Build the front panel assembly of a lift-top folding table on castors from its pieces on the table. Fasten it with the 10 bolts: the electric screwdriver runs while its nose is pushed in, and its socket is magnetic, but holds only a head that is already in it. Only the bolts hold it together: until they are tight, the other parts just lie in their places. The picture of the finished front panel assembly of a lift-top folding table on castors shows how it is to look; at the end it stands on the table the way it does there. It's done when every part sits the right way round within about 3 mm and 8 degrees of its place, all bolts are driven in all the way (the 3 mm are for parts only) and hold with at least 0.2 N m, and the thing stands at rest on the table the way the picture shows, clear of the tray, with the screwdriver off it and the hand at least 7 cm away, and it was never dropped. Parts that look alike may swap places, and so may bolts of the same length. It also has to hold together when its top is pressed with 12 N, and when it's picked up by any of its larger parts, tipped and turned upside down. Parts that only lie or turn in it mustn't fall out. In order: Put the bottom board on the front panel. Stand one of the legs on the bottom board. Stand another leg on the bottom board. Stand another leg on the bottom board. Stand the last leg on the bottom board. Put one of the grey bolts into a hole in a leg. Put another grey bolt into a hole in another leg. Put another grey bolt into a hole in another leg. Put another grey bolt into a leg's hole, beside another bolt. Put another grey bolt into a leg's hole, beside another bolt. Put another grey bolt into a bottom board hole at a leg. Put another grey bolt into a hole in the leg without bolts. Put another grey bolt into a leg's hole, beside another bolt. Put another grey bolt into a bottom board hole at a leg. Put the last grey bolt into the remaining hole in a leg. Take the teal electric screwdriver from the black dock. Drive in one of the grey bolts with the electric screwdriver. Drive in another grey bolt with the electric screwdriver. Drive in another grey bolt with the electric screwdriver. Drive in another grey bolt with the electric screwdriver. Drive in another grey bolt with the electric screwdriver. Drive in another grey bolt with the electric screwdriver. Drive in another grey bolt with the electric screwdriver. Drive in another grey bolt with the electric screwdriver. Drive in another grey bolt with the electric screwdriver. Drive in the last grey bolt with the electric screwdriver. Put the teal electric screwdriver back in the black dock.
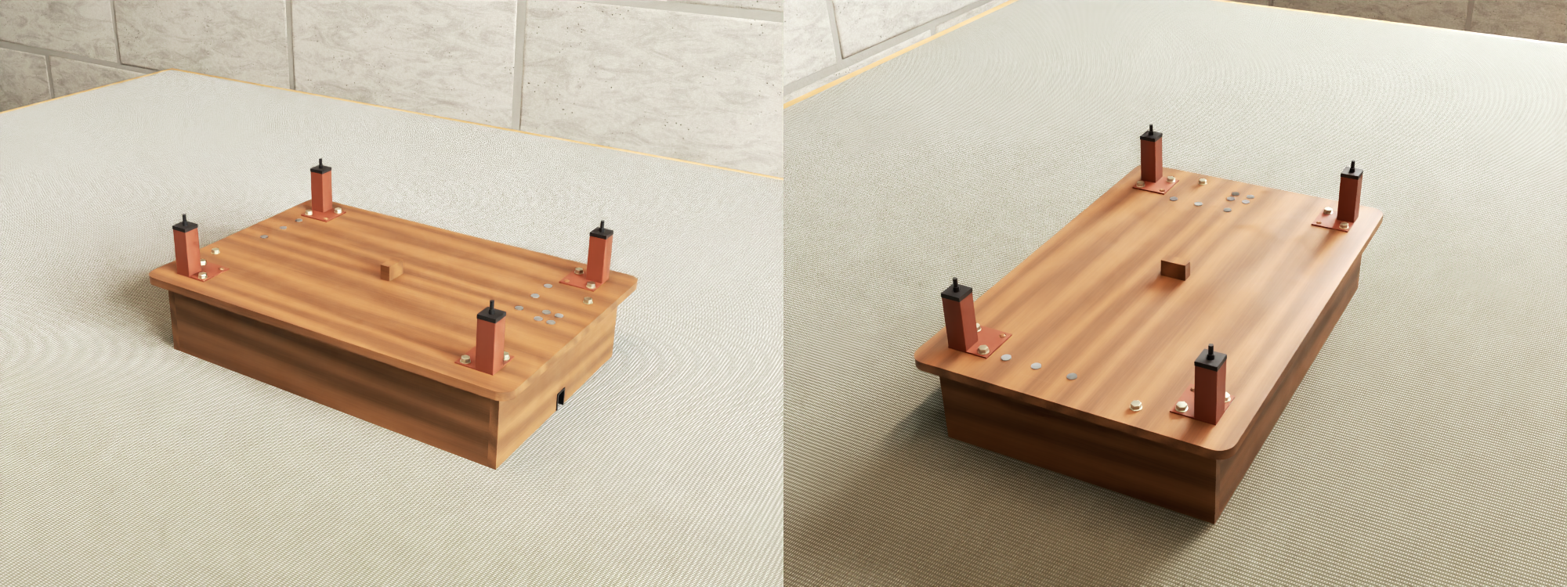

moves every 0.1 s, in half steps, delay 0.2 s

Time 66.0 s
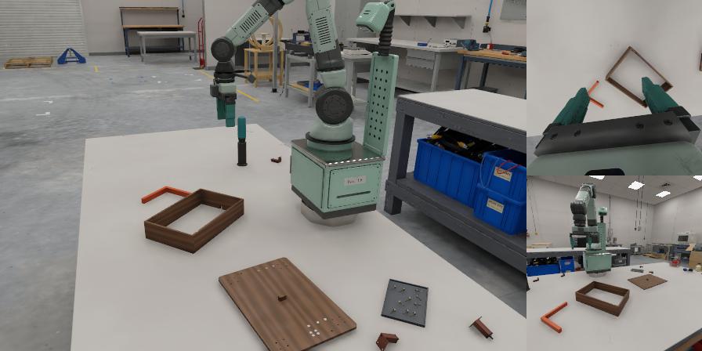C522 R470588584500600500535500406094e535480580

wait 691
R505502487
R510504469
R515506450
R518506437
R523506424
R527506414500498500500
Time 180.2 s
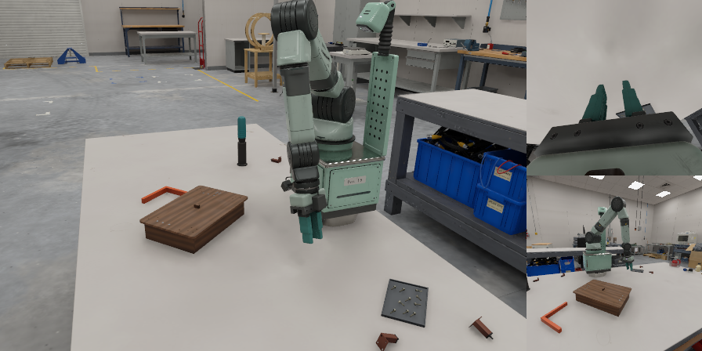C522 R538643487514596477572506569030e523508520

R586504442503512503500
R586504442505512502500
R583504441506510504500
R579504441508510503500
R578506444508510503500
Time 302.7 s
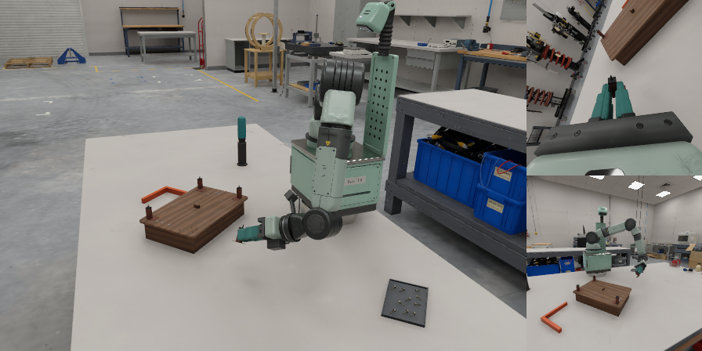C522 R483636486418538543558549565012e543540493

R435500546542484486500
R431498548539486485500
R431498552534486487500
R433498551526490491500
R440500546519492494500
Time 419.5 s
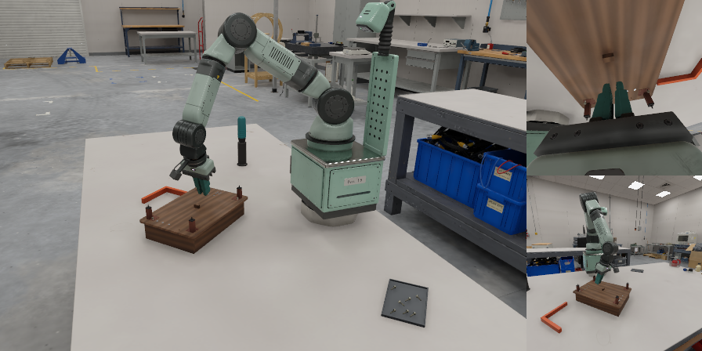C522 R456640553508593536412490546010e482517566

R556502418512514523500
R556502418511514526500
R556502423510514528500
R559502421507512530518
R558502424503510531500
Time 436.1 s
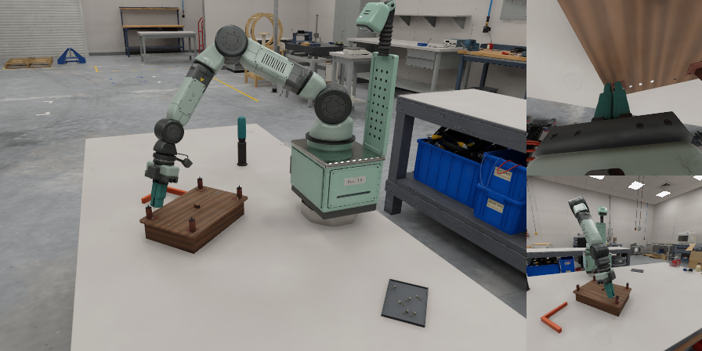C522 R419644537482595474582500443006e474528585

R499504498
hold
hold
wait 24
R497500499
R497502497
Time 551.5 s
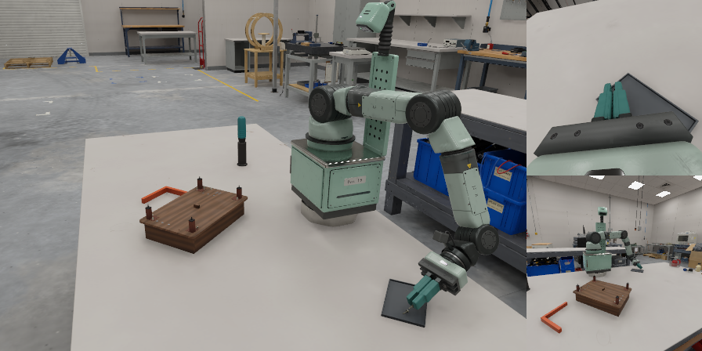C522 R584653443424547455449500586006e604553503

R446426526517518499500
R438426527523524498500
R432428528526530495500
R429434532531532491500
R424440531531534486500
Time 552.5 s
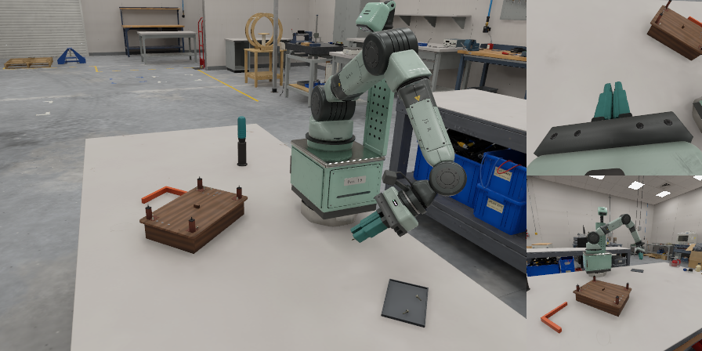C522 R548618459427567516488465593006e567520503

R415478540513530470500
R415482540510528469500
R413484541506526469500
R417488541504526470500
R421494539500526470500
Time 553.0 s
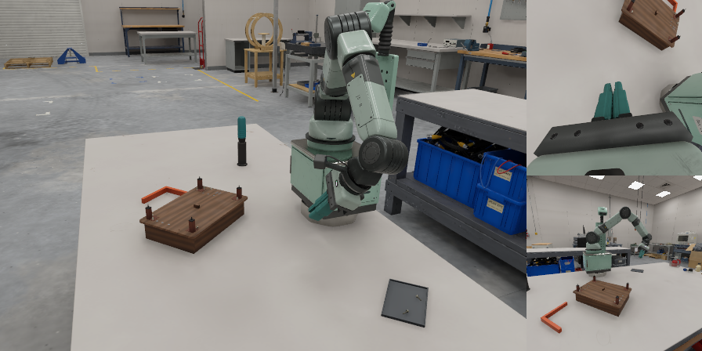C522 R525612470456579542501453588006e542513509

R416496542495528469500
R420500542492526471500
R420504542488524473500
R420508542486524473500
R418512543482526475500
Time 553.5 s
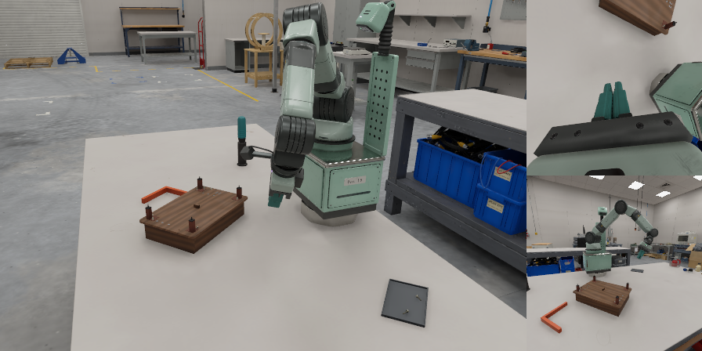C522 R505610480488588546509455589006e524510517

R421516544480526478500
R420518546476526480500
R422520546473526483500
R421524548471528484500
R422528546471528489500
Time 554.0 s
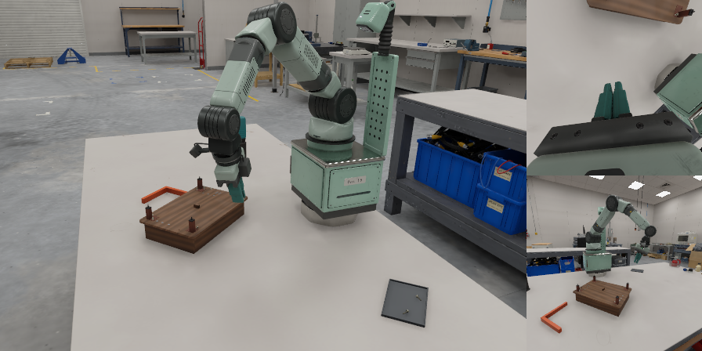C522 R481615493521594526524469592006e500511537

R424530545472526495500
R424536545473524499500
R425540542478522501500
R426544541484520503500
R433546536488516503500
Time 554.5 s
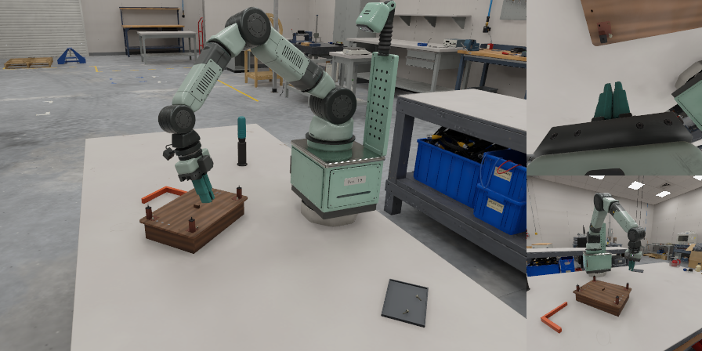C522 R459623506530595494545491589006e485516555

R444550531493512503500
R457546521495508502500
R472544515498506501500
R488538507
R496532502501502502500
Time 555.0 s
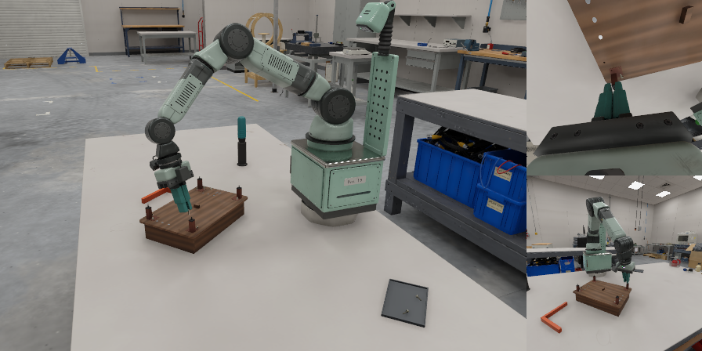C522 R444636514527595483556500583006e476527562

R501528497
R505526496e497512488
R505520498
R504510498
R502504499
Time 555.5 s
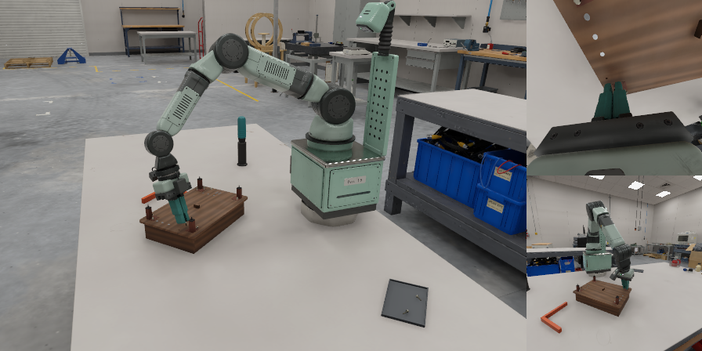C522 R444644514526595483557499582006e475532560

hold
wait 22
R501502497
R503504497
R503504497
R502504499
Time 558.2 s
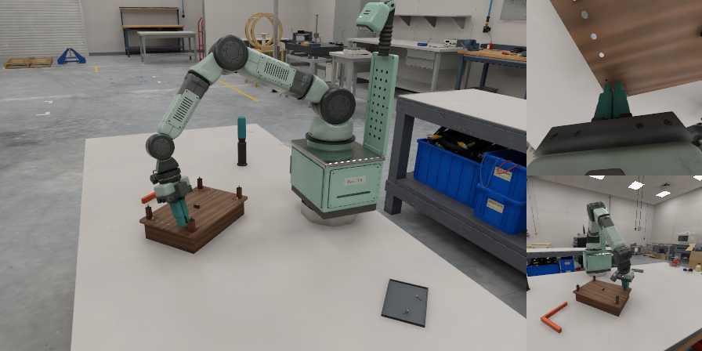C522 R444645514526595483557500582006e475532559

R500506500
R500506500
R500506500
R500506500
hold
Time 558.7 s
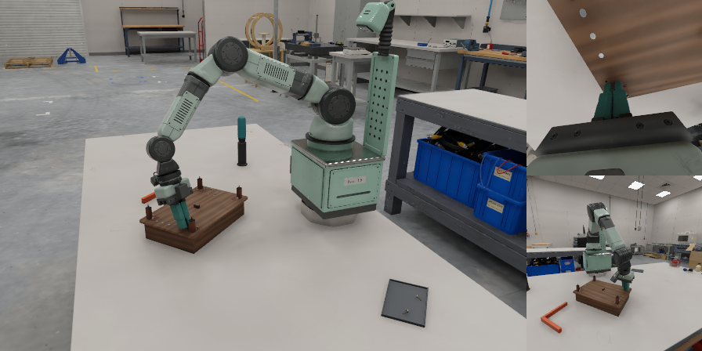C522 R445647513526595483557499582006e474533559

hold
hold
hold
Re493506518
hold
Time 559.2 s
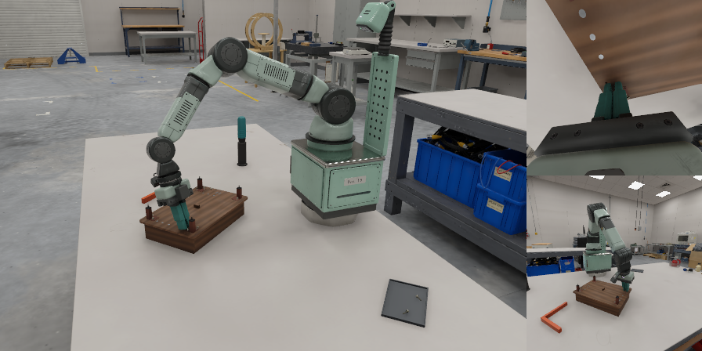C522 R445647513526595483557500582006e474533559

R500500500500500500515
R500500500500500500504
hold
hold
hold
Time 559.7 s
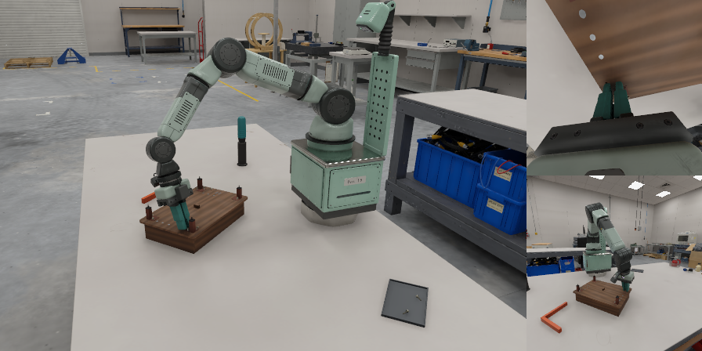C522 R444647513526595483557499582018e473534562

hold
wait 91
R498486501
R495468502
R503450501500498500500
R519442494502498499500
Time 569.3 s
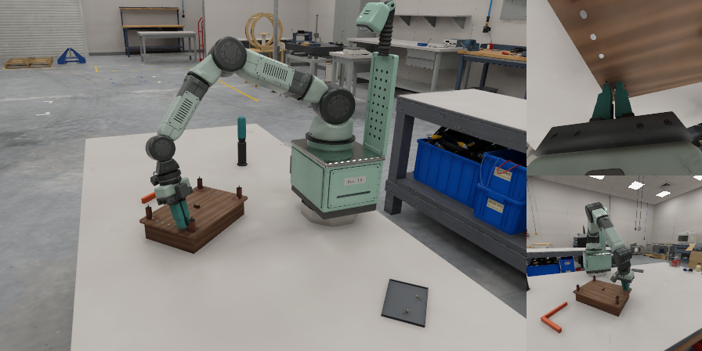C522 R444644514526595483557500582010e474532562

R540442482506496499500
R561444471511492500500
R575448462515488500500
R579456461520488500500
R579462461523484503500
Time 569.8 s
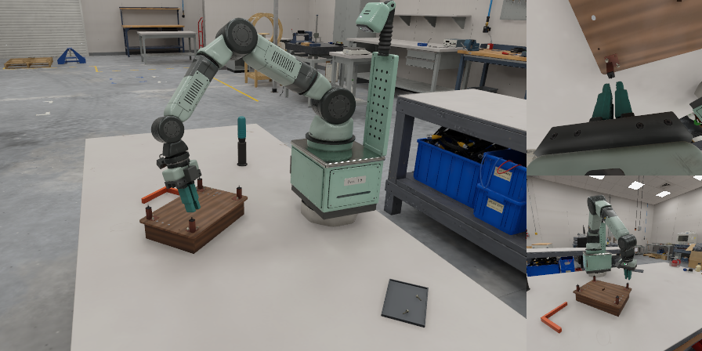C522 R454630509527596489553495585010e481521559

R581466460525482507500
R581470460526480510500
R579476461527480512500
R584478457526478515500
R581482460523480518518
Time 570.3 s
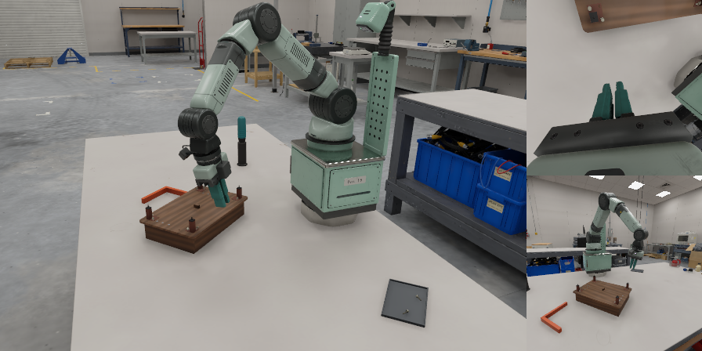C522 R479620497519597518538476589010e500510539

R582482457520478522500
R578486459519478522500
R581490460516478526500e582496444
R584494458512478527500
R581498460508478529500
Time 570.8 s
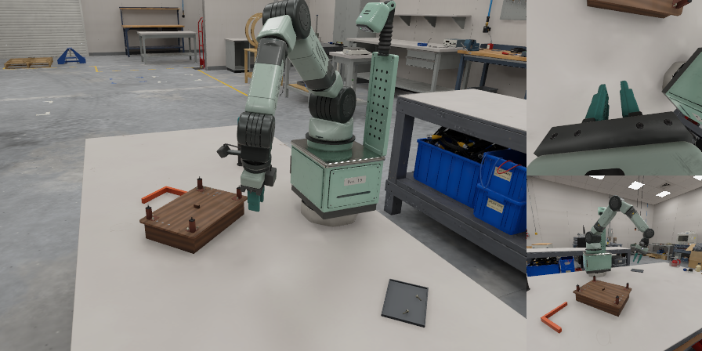C522 R501616486493592537526465590028e520507523

R584502458507476532500
R584506458504474533500
R580510458499474531500
R583512459495474533500
R583514459490472533500
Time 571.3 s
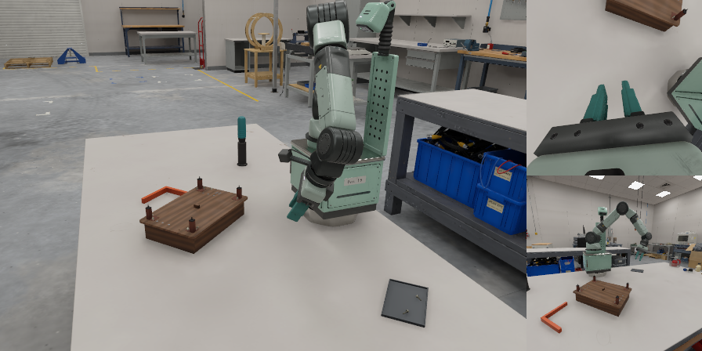C522 R521616475461584537516467593028e538509513

R584520458488470532500
R583524459485470531500
R581530460480468529500
R579534461477468528500
R577540462477466523500
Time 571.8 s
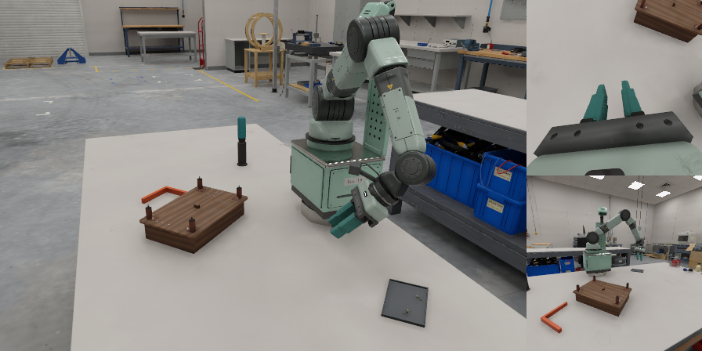C522 R546622463428569509496482598028e569518504

R580546463478464520500
R576552464479466518500
R570556465481470513500
R566562466486474508500
R559562470492478508500
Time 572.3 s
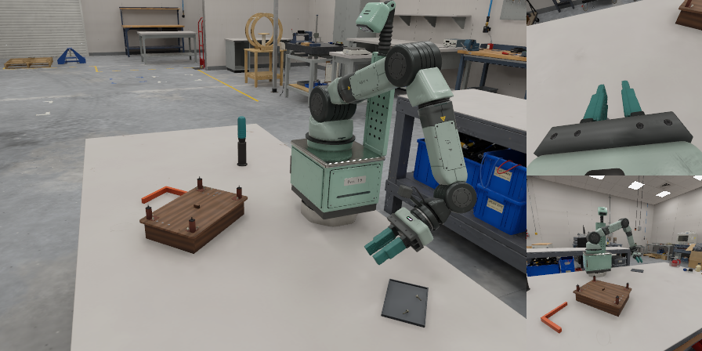C522 R567635453419553473467498595028e593534503

R550560476496484506500
R541552480497490503500
R534544483
R523536488500496500500
R518530492
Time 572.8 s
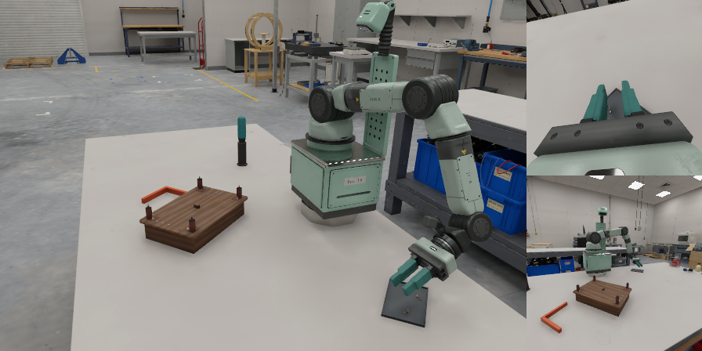C522 R580650446421547461456500590028e602552502

R513526494
R507524497
R504520498
R502514499
hold
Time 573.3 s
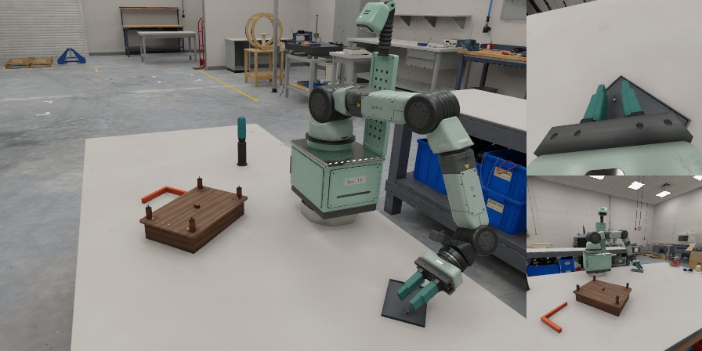C522 R583657445421547460455500589028e604560502

hold
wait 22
R500502500500500500483
R503504497500498500500
R505508496500496500500
R503510497
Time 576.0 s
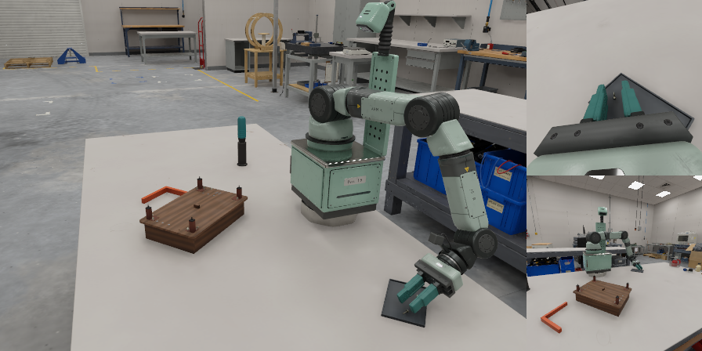C522 R583658444422548460454500589027e604561502

R499510498
R500508500
R500506500
R500506500
hold
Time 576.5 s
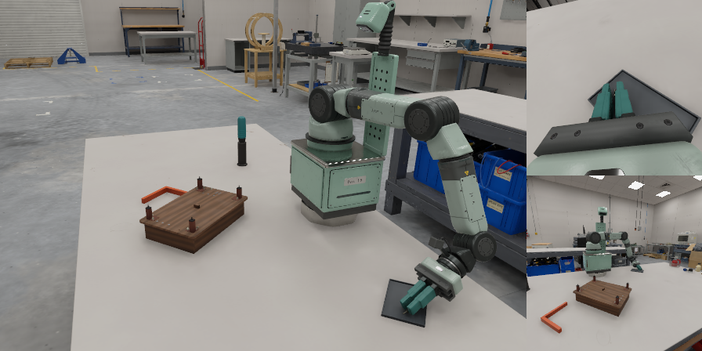C522 R583661444422548459453500588011e605563502

R500506500
R501508502500500500489
R500500500
hold
hold
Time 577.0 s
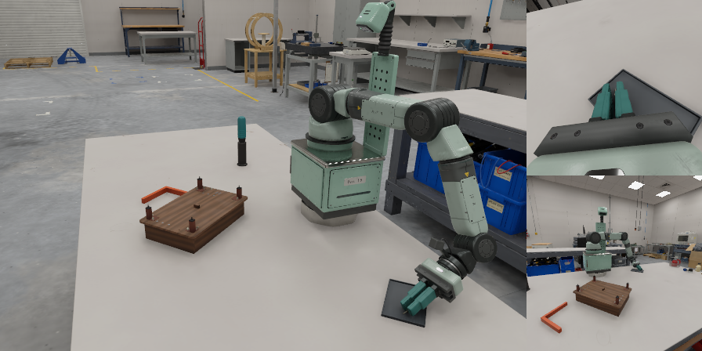C522 R584661444422547459453500588006e605563502

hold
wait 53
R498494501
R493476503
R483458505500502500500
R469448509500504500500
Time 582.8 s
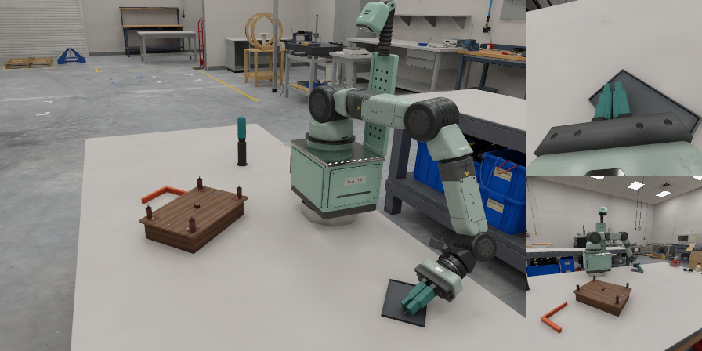C522 R583660444422547459453500588006e604561502

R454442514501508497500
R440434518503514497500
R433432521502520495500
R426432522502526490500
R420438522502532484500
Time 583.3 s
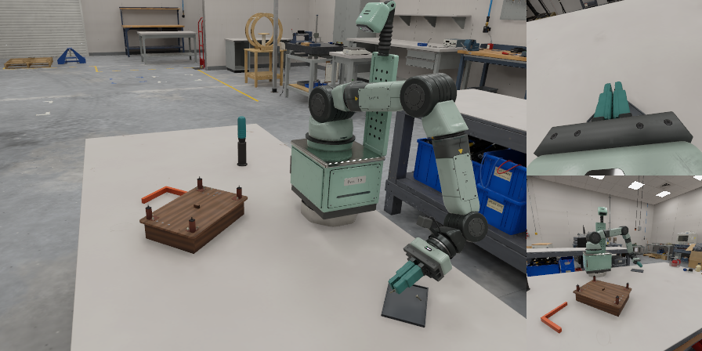C522 R571644447420549465460500592006e596542502

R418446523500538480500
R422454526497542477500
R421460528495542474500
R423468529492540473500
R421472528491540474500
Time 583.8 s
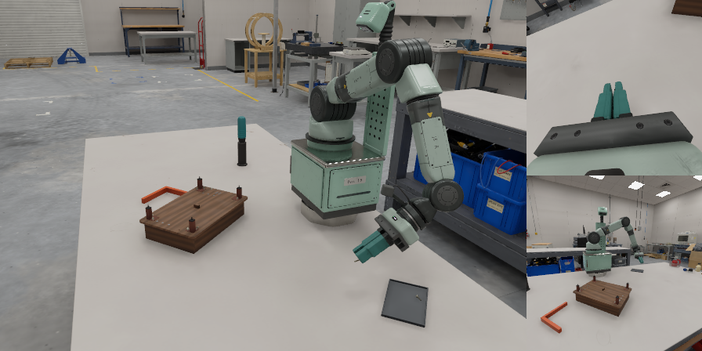C522 R550629454423563491492506600006e576523503

R425478529489538474500
R422480532486540473500
R423482534486540473500
R425484533485540476500
R425488533484540479500
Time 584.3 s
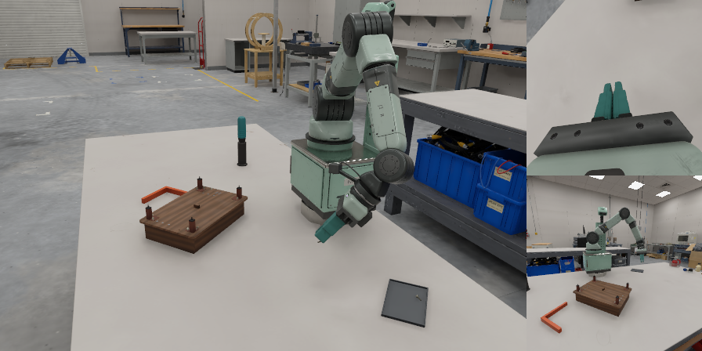C522 R529623462442581508532514594006e554510509

R426490535482540479500
R426492535482540479500
R425496538480542480500
R427500539481540482500
R427502543480542485500
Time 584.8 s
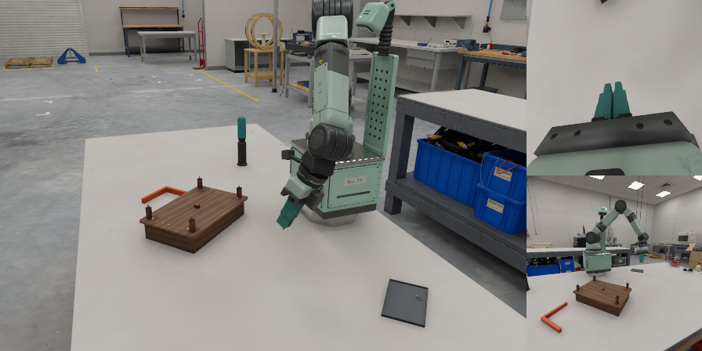C522 R508620472464593512568517572006e536503519

R432504543480542485500
R432506543480540485500
R430506544479542487500
R430508544478542490500
R429510547478542490500
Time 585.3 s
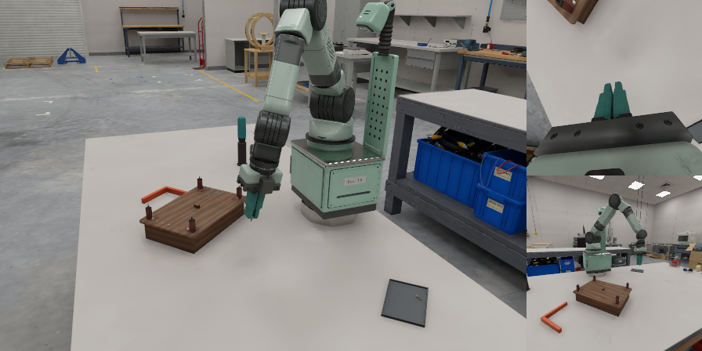C522 R491621483481598505590516540006e523501528

R433514547478542490500
R435516546477542493500
R434518549477544493500
R432518550477544493500
R429522553478542494500
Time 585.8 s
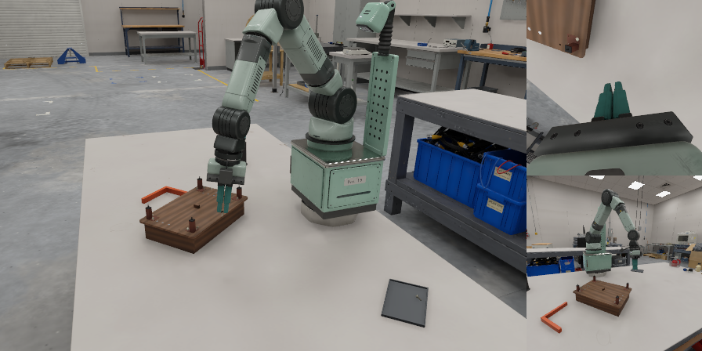C522 R470624497489599489599510494006e506502543

R431526552479534498500
R431530552482530499500
R437532545487524499500
R443534540491516500500
R458534529496510500500
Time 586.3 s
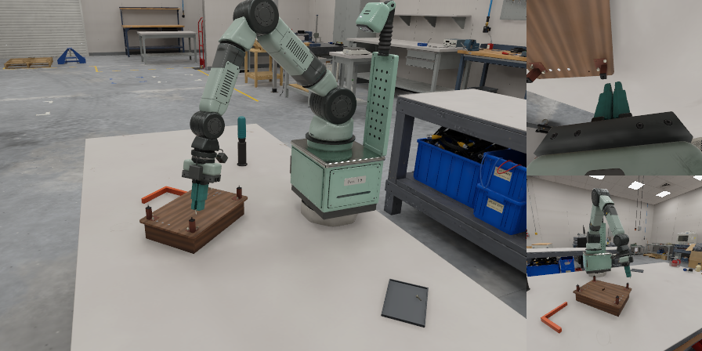C522 R451631511486596475591502459006e490509559

R471534517497506499500
R479534507
R488532499498502501500
R494528496
R496522495
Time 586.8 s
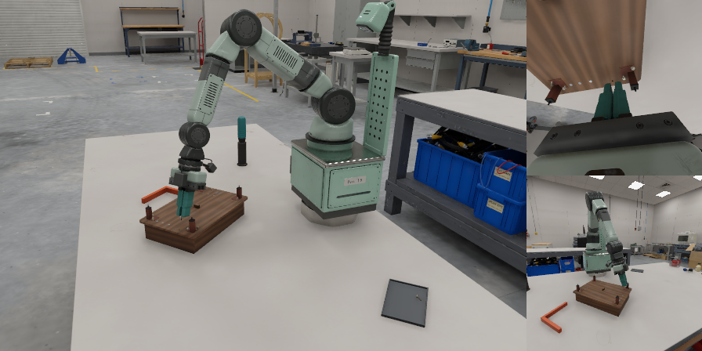C522 R442641516485595472588500453006e482517563

R497518497
hold
hold
hold
hold
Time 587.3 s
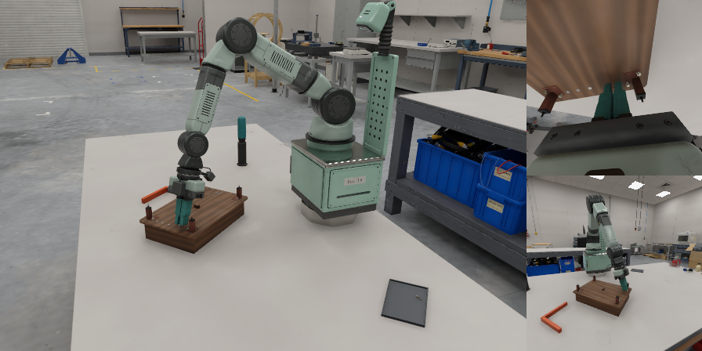C522 R441645515485595472588500452006e481520562

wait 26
R499502498
R499504498
hold
R500504500
R500504500
R500506500
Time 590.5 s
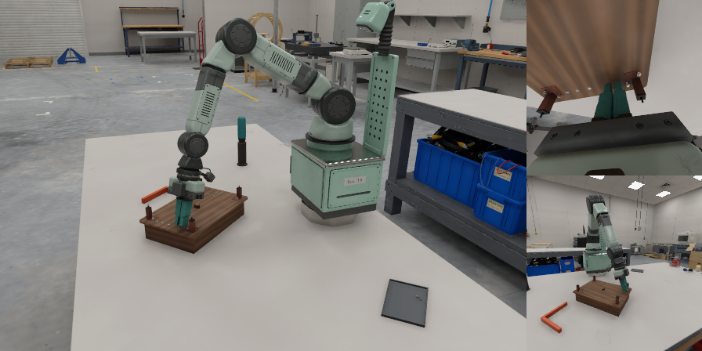C522 R441646515485595472588500452006e480521561

R500506500
hold
R500502500
hold
hold
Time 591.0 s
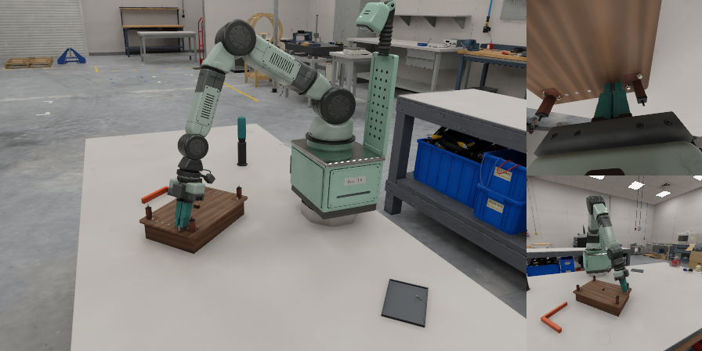C522 R441647515485595472588500452006e480521561

hold
hold
hold
R500500500500500500514
R500500500500500500504
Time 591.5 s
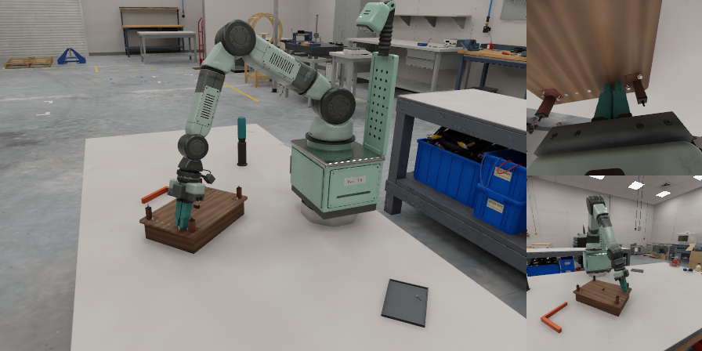C522 R441647515485595472588500452006e480522561

hold
hold
hold
hold
hold
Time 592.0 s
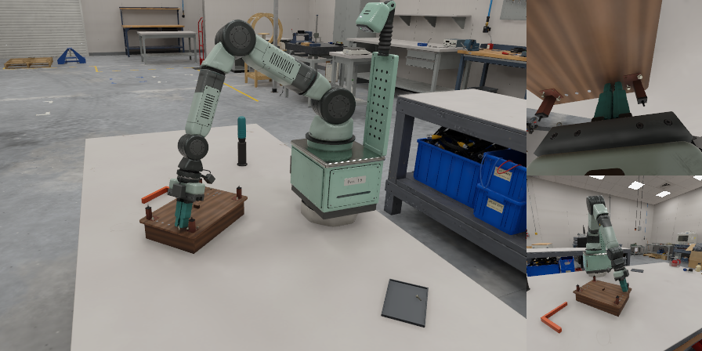C522 R441647515485595472588500452006e480522561

hold
hold
hold
hold
hold
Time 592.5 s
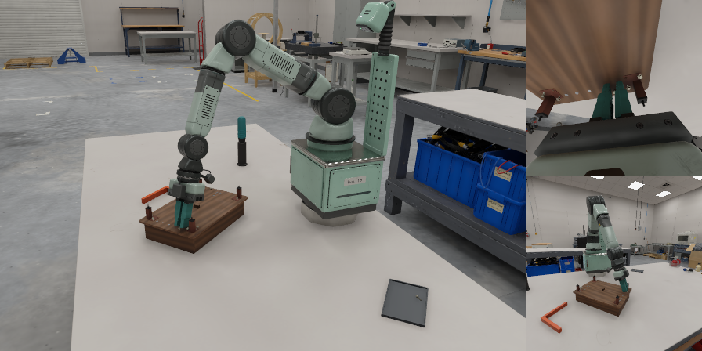C522 R441647515485595472588500452010e480522561

hold
hold
hold
hold
hold
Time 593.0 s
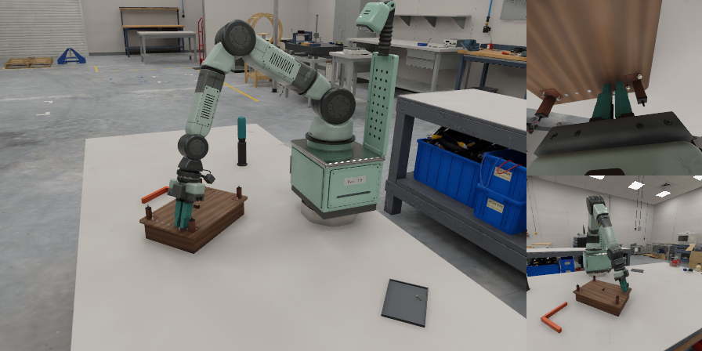C522 R441647515485595472588500452010e480522561

hold
hold
hold
hold
hold
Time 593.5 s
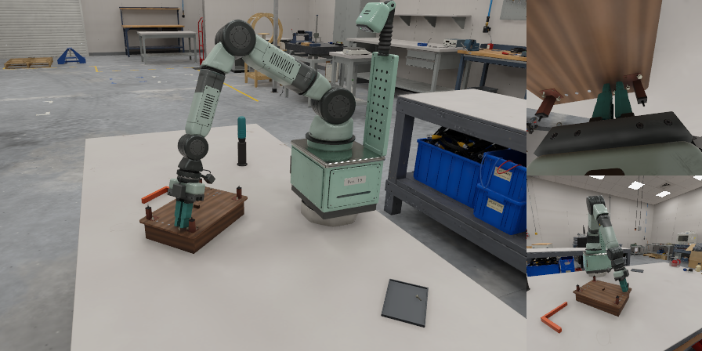C522 R441647515485595472588500452010e480522561

hold
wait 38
R503488501
R507470506
R513452501499500498500
R524446489500502496500
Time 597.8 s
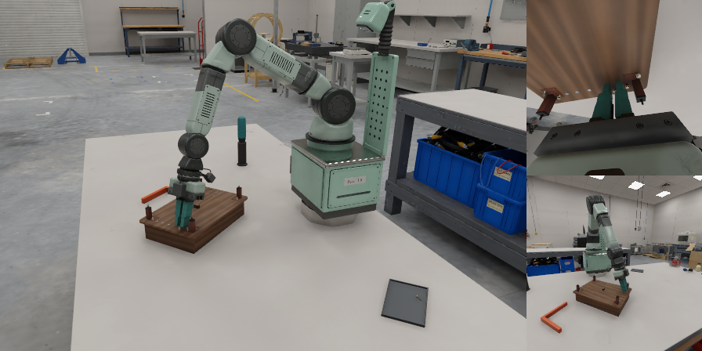C522 R442644516485595472588500452010e481519562

R535442476499504494500
R550440460498506490500
R561440449496508486500
R565444445495512485500
R570450441494514485500
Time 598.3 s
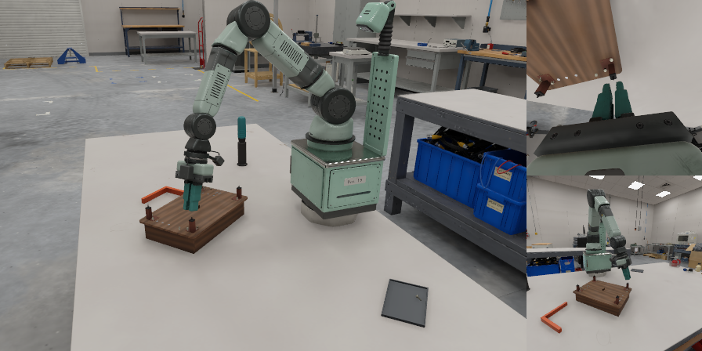C522 R453628508490595470585493448010e492507561

R574454441492514486500
R575458443491516489500
R577464442490518493500
R577472446494524496500
R581474447493532494500
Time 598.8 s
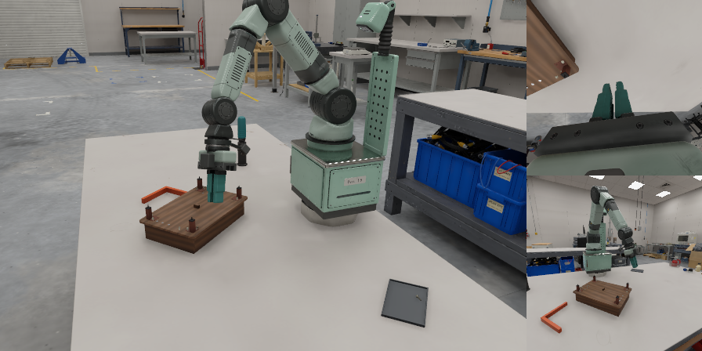C522 R473616492495593464575480437010e504498555

R575478452495538493500
R574482454496542491500
R552490470497532493500
R524494485
Re510498493
